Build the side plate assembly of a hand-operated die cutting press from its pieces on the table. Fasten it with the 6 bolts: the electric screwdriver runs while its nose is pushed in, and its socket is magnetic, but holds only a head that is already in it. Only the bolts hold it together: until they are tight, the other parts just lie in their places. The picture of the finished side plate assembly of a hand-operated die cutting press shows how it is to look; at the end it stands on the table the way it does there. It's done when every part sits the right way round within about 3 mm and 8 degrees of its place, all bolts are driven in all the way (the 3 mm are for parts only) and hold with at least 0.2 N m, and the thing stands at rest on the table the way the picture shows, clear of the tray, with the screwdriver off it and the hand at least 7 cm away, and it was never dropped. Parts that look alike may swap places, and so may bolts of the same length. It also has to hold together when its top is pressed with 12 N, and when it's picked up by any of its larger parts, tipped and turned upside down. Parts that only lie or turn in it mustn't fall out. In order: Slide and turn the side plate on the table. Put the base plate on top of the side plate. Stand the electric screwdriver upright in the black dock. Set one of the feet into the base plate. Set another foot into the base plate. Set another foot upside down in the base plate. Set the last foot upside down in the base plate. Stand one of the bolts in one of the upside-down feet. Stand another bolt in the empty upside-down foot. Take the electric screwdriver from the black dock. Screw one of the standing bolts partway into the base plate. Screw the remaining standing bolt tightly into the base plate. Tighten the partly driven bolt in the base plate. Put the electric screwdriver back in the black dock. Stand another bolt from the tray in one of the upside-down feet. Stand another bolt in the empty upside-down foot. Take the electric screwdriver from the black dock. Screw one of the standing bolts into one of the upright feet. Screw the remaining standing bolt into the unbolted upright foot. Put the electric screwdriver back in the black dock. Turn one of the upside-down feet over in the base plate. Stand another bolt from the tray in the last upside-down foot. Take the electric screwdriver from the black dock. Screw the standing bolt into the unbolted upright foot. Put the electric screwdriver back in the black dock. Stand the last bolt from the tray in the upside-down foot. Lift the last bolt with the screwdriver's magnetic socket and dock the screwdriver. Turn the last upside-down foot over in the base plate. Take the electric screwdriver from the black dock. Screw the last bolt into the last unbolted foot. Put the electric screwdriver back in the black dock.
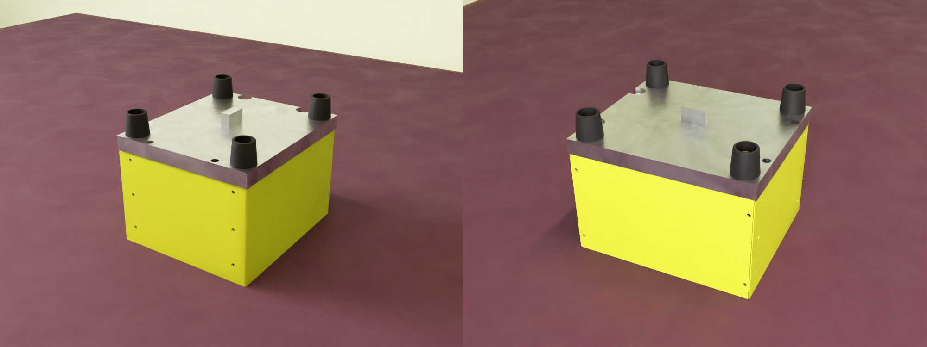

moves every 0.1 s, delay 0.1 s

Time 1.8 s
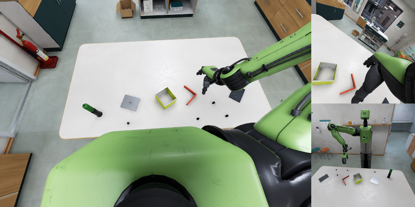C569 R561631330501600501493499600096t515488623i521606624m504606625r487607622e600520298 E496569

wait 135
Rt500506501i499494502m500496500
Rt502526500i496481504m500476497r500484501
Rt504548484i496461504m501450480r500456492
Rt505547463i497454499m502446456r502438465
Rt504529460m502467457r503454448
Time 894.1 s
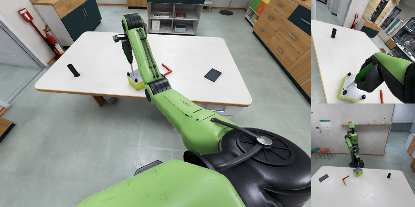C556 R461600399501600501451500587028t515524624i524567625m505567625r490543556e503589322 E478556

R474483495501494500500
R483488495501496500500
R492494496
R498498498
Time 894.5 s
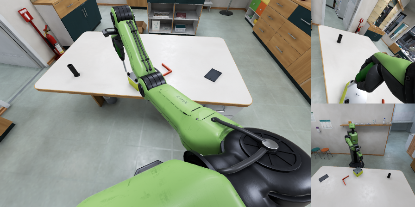C556 R452594397501600501444499583028t515524624i524567625m505567625r490543556e498581322 E478556

R500499499500500500500
hold
hold
R501498499 B508500497
R504498501500501500500 B522500492
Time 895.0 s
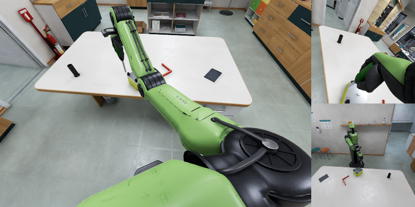C556 R451594397501600501444499583028t515524624i524567625m505567625r490543556e497581322 E478556

R508500505500502500500 B535500488
R508503507 B536500488
R504502504 B527500490
R499497496
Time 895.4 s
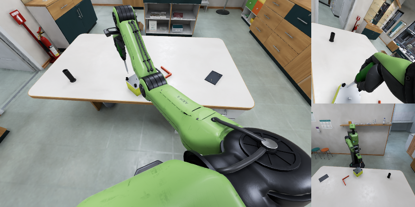C557 R455595397501600501446500584028t515524624i524567625m505567625r490543556e499582319 E478556

R495493491
R493494491501498500500
R493497497500498500500
hold
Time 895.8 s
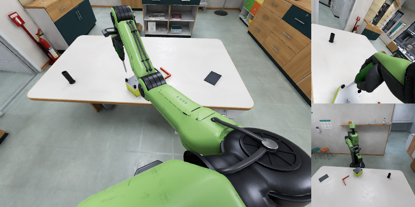C556 R452594398501600502444499583028t515524624i524567625m505567625r490543556e497581323 E478556

R499500502
hold
hold
hold
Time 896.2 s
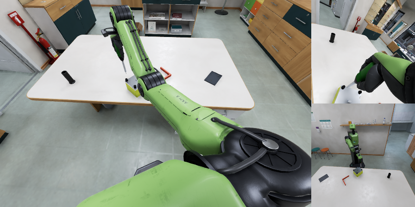C556 R451594397501600501444500583028t515524624i524567625m505567625r490543556e497581322 E478556

hold
R499500501
R497506503
R493514507
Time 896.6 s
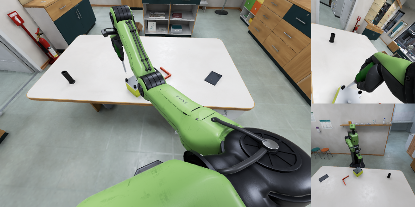C556 R451595398501600501444500583028t515524624i524567625m505567625r490543556e497581322 E478556

R492519509
R493518508
R496510504
hold
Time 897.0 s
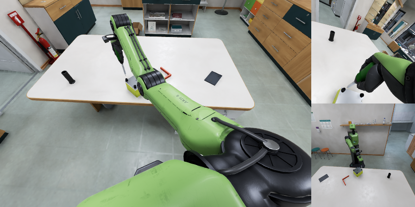C556 R448603401501600501444500583028t515524624i524567625m505567625r490543556e497580322 E478556

hold
R500498499
hold
hold
hold
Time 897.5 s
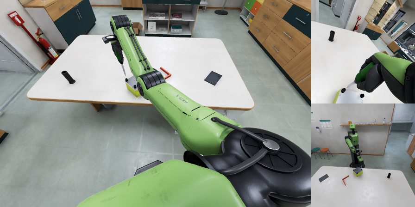C556 R448603401501600501444500583028t515524624i524567625m505567625r490543556e497580322 E478556

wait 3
Rt502532489
Rt502532488
Ri497483495
hold
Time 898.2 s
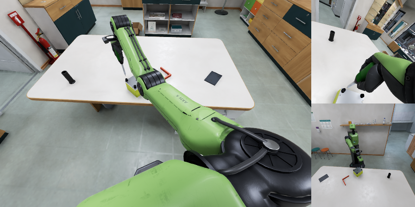C556 R448603401501600501444500583028t514524624i524567625m505567625r490543556e497580322 E478556

hold
hold
R500500498
R501501497
R501504495500499500500
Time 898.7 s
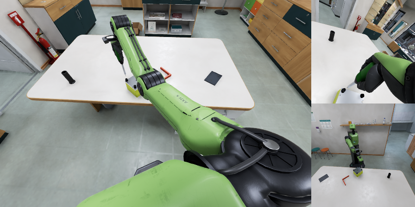C556 R448603401501600501444500583028t514524624i523567626m505567625r490543556e497580322 E478556

R501506493
R501508494500499500500
R501507497
R501506498
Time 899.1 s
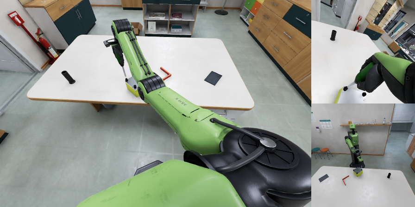C556 R448606399501600501443499582028t514524624i523567626m505567625r490543556e497584321 E478556

R501503499
R500501500
hold
hold
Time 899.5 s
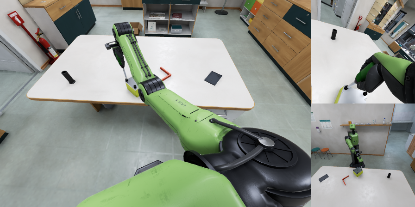C556 R449608398501600501443500582028t514524624i523567626m505567625r490543556e497586320 E478556

hold
R500498499
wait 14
R499499499
hold
R499500500
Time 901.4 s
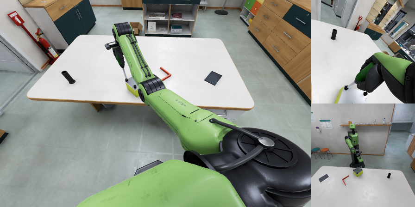C556 R448608398501600501443500582028t514524624i523567626m505567625r490543556e497586320 E478556

R500501500
hold
R501500499
R500501499
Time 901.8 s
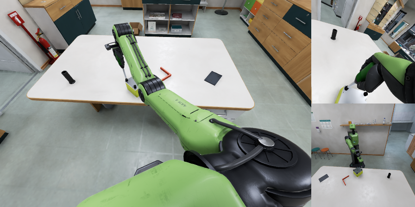C556 R448609399501600501443499582028t514524624i523567626m505567625r490543556e497586320 E478556

R500501500
R500502500
hold
hold
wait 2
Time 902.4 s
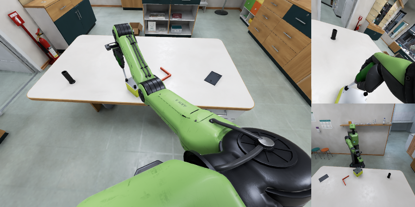C556 R448609399500600501443499582028t514524624i523567626m505567625r490543556e497586320 E478556

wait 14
R500501500
R501496500
R501493500
hold
hold
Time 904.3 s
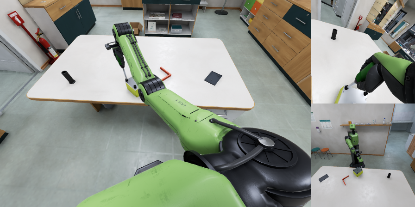C556 R449608398501600501443500582028t514524624i523567626m505567625r490543556e497586320 E478556

hold
hold
hold
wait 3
R500499499
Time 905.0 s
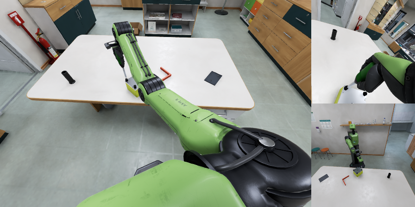C556 R448608399501600501443500582028t514524624i523567626m505567625r490543556e497585320 E478556

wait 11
R499499499
hold
R499499498
hold
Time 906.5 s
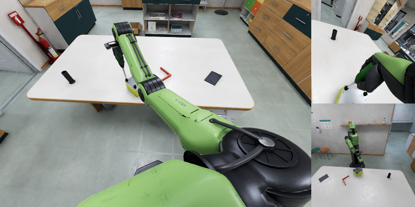C556 R448608398501600501443500582028t514524624i523567626m505567625r490543556e497585320 E478556

R500499499
R500500500
R500501500
R501501500
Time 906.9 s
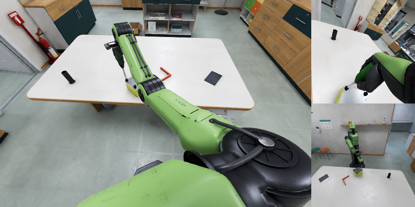C556 R448608398501600501442500582028t514524624i523567626m505567625r490543556e497586320 E478556

R500501500
R500501499
R500501499
R500501499
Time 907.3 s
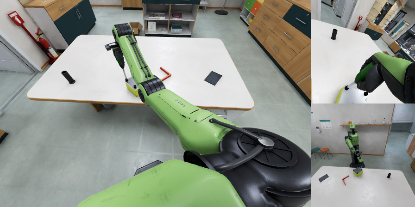C556 R448609398501600501443500582028t514524624i523567626m505567625r490543556e497586320 E478556

R500501500
hold
hold
R500498499
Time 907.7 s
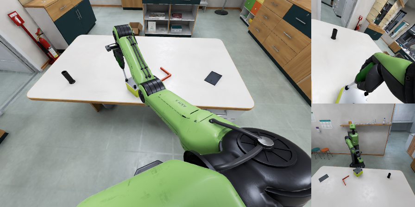C556 R448610398501600501442500582028t514524624i523567626m505567625r490543556e497587320 E478556

hold
hold
R501500499
R501501499
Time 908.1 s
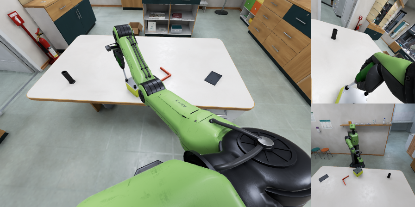C556 R448610398501600501443500582028t514524624i523567626m505567625r490543556e497587320 E478556

R501502500
R500501500
hold
R500500499
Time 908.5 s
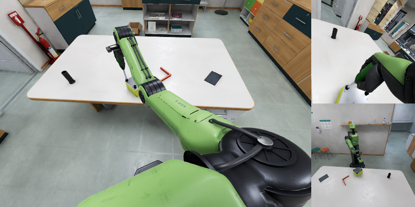C556 R449611398501600501443500582028t514524624i523567626m505567625r490543556e498587319 E478556

R500500499
R500501499
hold
hold
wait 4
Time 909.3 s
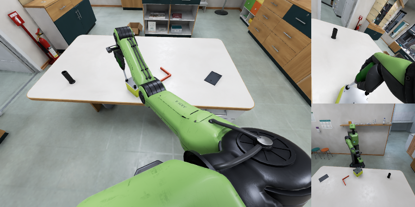C556 R448612398500600501442499582028t514524624i523567626m505567625r490543556e498588319 E478556

R499502500
R499503501
R500504500
R501505500
R500506500
R500506500
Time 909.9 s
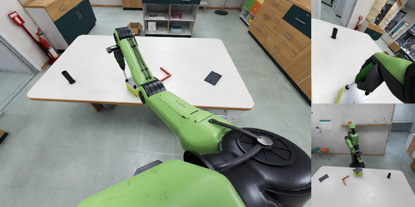C556 R448612398500600501443499582028t514524624i523567626m505567625r490543556e498588320 E478556

hold
hold
R500505501
R499505501
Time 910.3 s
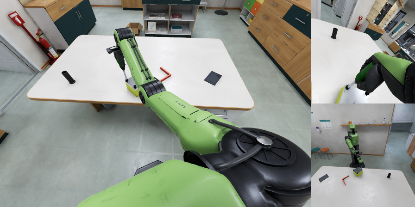C556 R448612399500600501442499582028t514524624i523567626m505567625r490543556e498588320 E478556

hold
hold
R499504500
R500504499
